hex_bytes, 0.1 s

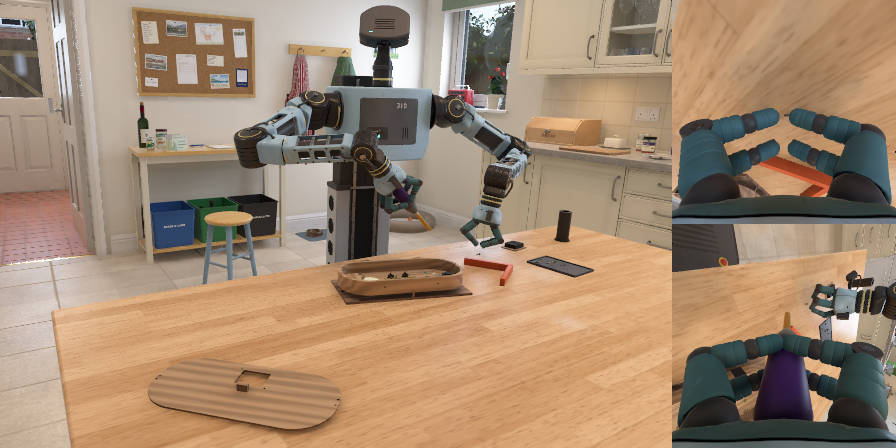R 203 296 1393, 58 74 35, 72 -67 21, 0, tips 19 -8 105, 19 7 104, -19 10 106, -19 -11 106. L 433 448 1493, -22 97 -11, 96 19 -19, 8, tips 19 12 109, 19 -12 109, -19 -12 109, -19 12 109. Base. Camera 1228, 1 25 97, 100 -2 0

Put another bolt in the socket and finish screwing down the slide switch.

800800800800800800FFF8008008008008008008008008008008008007E87EA80E7BF86D9FFED4800800800800800800800800800800800800800800800
